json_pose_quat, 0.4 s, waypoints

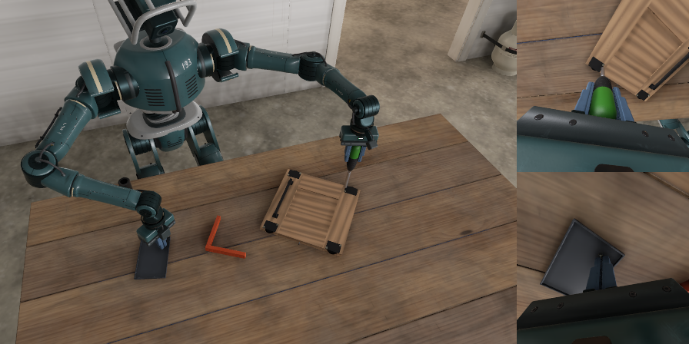R 448 -213 775, 0 0 -100, -39 92 0, 2. L 552 448 942, 1 -1 -100, -51 -86 0, 32. Base. Camera 1191 -274 1847, -59 33 -73, 49 87 0
{"right": {"position": [0.448, -0.213, 0.775], "rotation": [0.000, 0.198, -0.980, 0.001], "gripper": 0.002}, "left": {"position": [0.552, 0.448, 0.942], "rotation": [0.003, 0.965, -0.263, 0.004], "gripper": 0.032}, "base": [0.000, 0.000, 0.000]}

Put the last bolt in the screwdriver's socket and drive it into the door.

{"right": {"position": [0.458, -0.166, 0.822], "rotation": [0.040, 0.049, -0.996, -0.069], "gripper": 0.000}, "left": {"position": [0.504, 0.324, 1.000], "rotation": [0.078, 0.921, -0.368, 0.102], "gripper": 0.000}}
